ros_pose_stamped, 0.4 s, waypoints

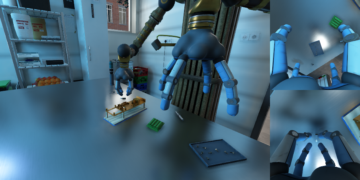R 507 -188 53, -5 -9 -99, 98 19 -7, 40, tips 0 -29 179, 29 0 179, 0 30 179, -30 0 179. L 601 335 213, 0 0 -100, 0 -100 0, 195, tips 0 110 179, 110 0 179, 0 -110 179, -110 0 179. Base. Camera 945 519 345, -57 -76 -32, -80 60 1
right_pose: {position: {x: 0.5069, y: -0.1880, z: 0.0528}, orientation: {x: 0.633, y: 0.773, z: -0.052, w: 0.007}}
right_gripper: {position: 0.0398}
right_thumb: {thumb_x: 0.0000, thumb_y: -0.0295, thumb_z: 0.1787}
right_index: {index_x: 0.0295, index_y: -0.0001, index_z: 0.1790}
right_middle: {middle_x: -0.0001, middle_y: 0.0299, middle_z: 0.1788}
right_ring: {ring_x: -0.0295, ring_y: -0.0001, ring_z: 0.1790}
left_pose: {position: {x: 0.6009, y: 0.3349, z: 0.2132}, orientation: {x: -1.000, y: 0.002, z: -0.001, w: 0.000}}
left_gripper: {position: 0.1954}
left_thumb: {thumb_x: 0.0000, thumb_y: 0.1098, thumb_z: 0.1788}
left_index: {index_x: 0.1098, index_y: 0.0000, index_z: 0.1788}
left_middle: {middle_x: 0.0000, middle_y: -0.1098, middle_z: 0.1788}
left_ring: {ring_x: -0.1098, ring_y: 0.0000, ring_z: 0.1788}
base: {forward: 0.0000, left: 0.0000, turn_left: 0.000}

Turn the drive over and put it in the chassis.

right_pose: {position: {x: 0.5106, y: -0.1916, z: 0.0463}, orientation: {x: 0.638, y: 0.770, z: 0.000, w: -0.001}}
right_thumb: {thumb_x: 0.0000, thumb_y: -0.0293, thumb_z: 0.1790}
right_index: {index_x: 0.0300, index_y: 0.0002, index_z: 0.1793}
right_middle: {middle_x: -0.0004, middle_y: 0.0302, middle_z: 0.1785}
right_ring: {ring_x: -0.0301, ring_y: 0.0002, ring_z: 0.1793}
left_pose: {position: {x: 0.6008, y: 0.3347, z: 0.2133}, orientation: {x: -1.000, y: 0.002, z: -0.001, w: 0.001}}
base: {forward: 0.0000, left: -0.0001, turn_left: 0.000}
